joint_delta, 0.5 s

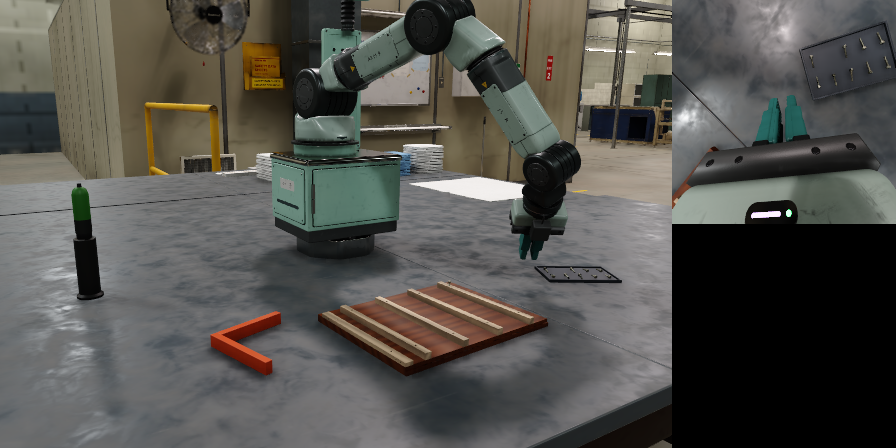R joints -7 64 17 85 13 52 44, 423 210 69, -43 33 -84, 61 79 0, 11. Camera 1164 -663 371, -85 48 -22, 50 87 0

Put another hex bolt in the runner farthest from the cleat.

R459696547169505793476500
